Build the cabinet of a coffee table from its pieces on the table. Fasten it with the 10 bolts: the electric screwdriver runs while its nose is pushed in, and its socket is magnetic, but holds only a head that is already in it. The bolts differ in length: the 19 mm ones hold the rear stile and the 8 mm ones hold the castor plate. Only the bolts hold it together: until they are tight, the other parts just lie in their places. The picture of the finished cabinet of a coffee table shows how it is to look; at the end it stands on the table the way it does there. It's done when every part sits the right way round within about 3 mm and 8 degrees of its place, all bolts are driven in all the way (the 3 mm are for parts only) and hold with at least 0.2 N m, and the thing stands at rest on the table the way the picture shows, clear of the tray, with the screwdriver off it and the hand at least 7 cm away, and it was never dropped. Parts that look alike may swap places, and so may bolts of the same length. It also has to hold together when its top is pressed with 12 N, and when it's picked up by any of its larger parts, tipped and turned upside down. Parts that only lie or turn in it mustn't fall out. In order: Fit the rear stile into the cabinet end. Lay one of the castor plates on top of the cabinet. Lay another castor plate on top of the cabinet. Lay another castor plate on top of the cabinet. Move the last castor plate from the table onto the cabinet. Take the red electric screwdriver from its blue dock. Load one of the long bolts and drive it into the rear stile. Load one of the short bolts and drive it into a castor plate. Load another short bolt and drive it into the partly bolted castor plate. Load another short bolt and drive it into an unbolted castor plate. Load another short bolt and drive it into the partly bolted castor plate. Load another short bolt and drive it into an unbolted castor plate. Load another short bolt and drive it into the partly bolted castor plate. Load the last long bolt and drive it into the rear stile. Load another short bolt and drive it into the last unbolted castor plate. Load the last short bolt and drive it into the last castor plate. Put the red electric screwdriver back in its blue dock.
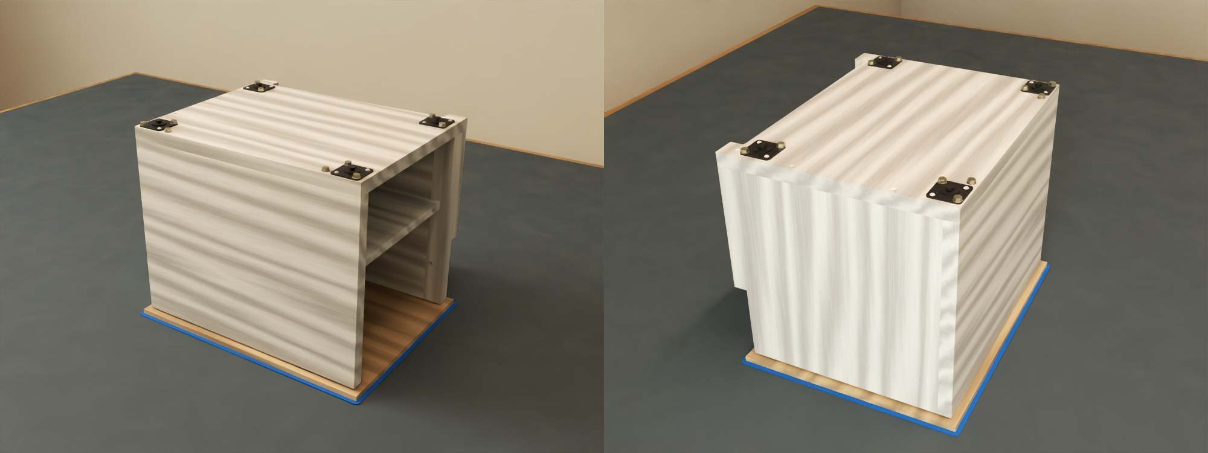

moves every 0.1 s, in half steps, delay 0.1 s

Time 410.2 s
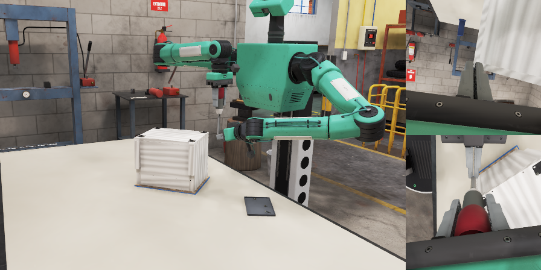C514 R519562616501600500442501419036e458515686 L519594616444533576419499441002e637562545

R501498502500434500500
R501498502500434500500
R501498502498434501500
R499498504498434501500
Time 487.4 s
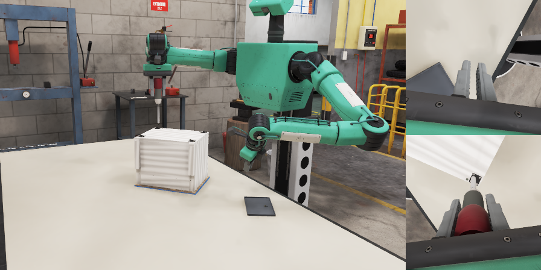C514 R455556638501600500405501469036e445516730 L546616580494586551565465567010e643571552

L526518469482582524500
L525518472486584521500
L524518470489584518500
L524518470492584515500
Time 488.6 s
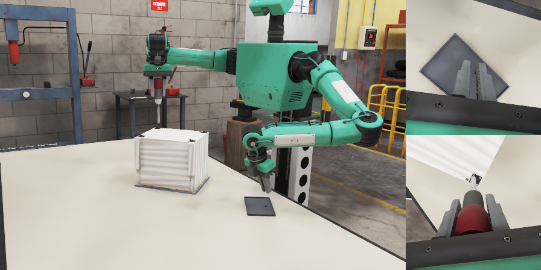C514 R455556638501600500405501469036e445516730 L562629558532593515548498412010e637567548

L512526486506540498500
L506524492504524499500
L503520497500512500500
L502514501
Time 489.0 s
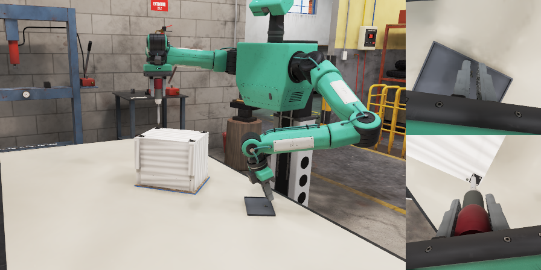C514 R455556638501600500405501469036e445516730 L564635555536593509524501403010e636567548

L501506504500500500500
hold
L501498502
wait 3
L501498502
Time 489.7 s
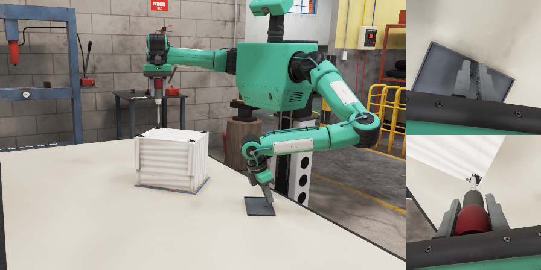C514 R455556638501600500405501469036e445516730 L564636555536593509523500403010e635568548

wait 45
R501502502
R501510502
R501514502
R501512502
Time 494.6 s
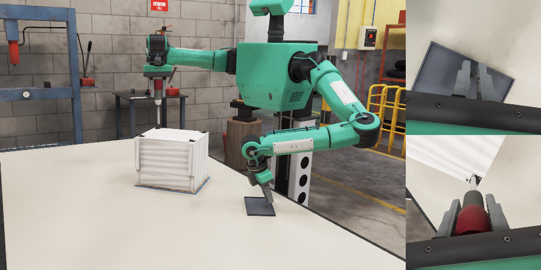C514 R455558638501600500405501469036e444517730 L564636555536593509523500403010e635568548

R501510502
R501510504
R501506504
hold
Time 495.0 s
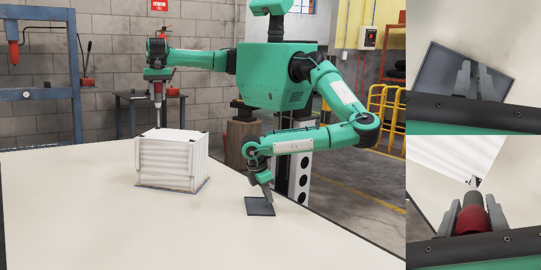C514 R455561638501600500405501469036e444518730 L564636555536593509523500403010e635568548

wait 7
R501498502
R502500501
R503502503
hold
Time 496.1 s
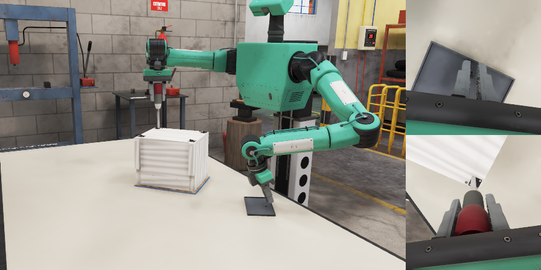C514 R455561638501600500405501469036e444519730 L564636555536593509523500403010e635568548

hold
hold
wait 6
R501504504
R501506504
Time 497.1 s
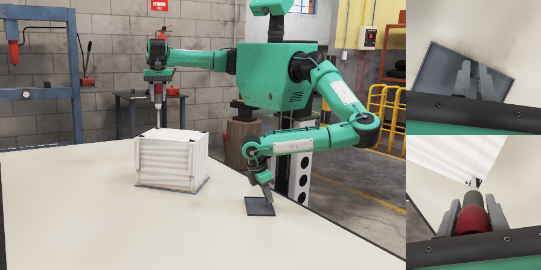C514 R455561638501600499405501469036e444519730 L564636555536593509523500403010e635568548

R501508504
R501506504
hold
hold
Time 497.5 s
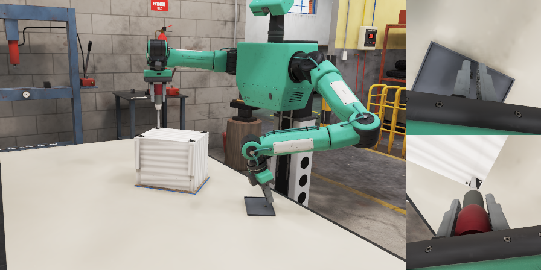C514 R455562638501600499405501469036e444519730 L564636555536593509523500403010e635568548

hold
L501500502
R501506504 L498506501
L496510501
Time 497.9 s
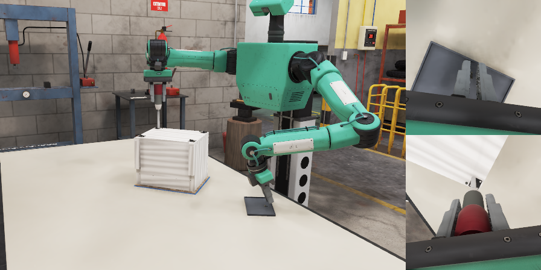C514 R455562638501600499405501469036e444519730 L564637555536593509523500403010e635568548

L494512502
R501506504 L496510501
L498506501
L500504500
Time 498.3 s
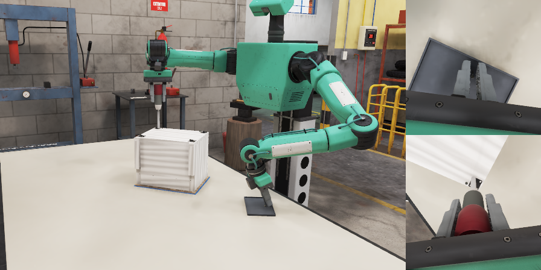C514 R455562638501600499405501469036e444519730 L563640555537593509523501403010e634569549

hold
R501506504 L501498502
L501496502500500500503
L501496502500500500503
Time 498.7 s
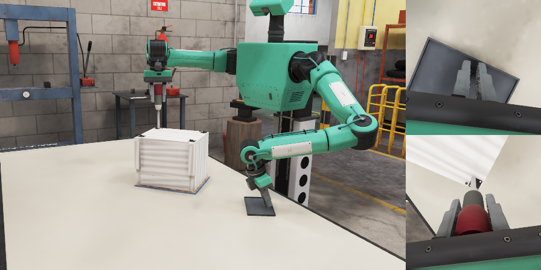C514 R455562638501600499405501469036e444519730 L563640555537593509523501403010e634569549

L501498502500500500497
R501506504
hold
hold
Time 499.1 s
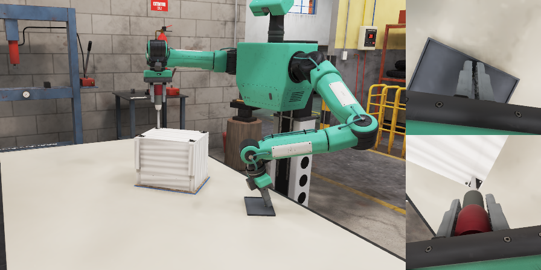C514 R455562638501600499405501469036e444519730 L563640555537593509523501403005e634569549

hold
R501506504
hold
L499498502498500501500
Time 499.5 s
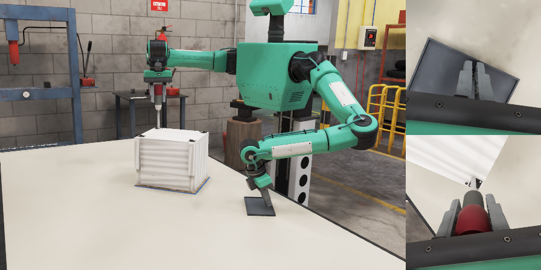C514 R455563638501600499405501469036e444519730 L563640555537593509523501403005e634569549

R501506504 L496498501499500502500
L494498502498500507500
L496498501497500511500
L496500501496500522500
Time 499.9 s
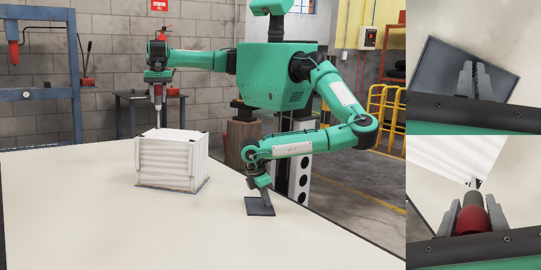C514 R455563638501600499405501469036e444519730 L562640555532594508523500403005e635569549

R501506504 L496502501493500531500
L498504501492500534500
L496502501492500530500
L496502501496500520500
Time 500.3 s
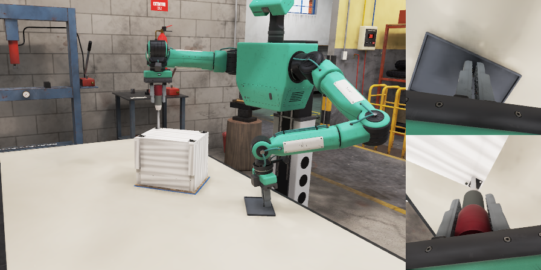C514 R455563638501600499405500469036e444519730 L561641554513599503523500403005e643566549

R501506504502500499500
R501508504
hold
L501500502500500500495
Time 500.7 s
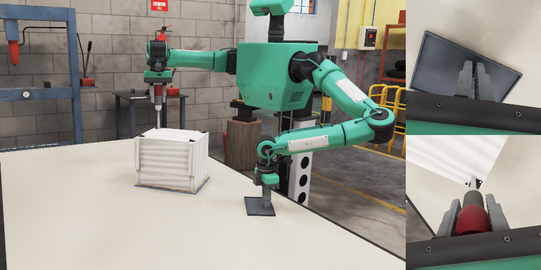C514 R455563638501600499405500468036e444520730 L561641554507600502523500403005e647564549

hold
hold
hold
hold
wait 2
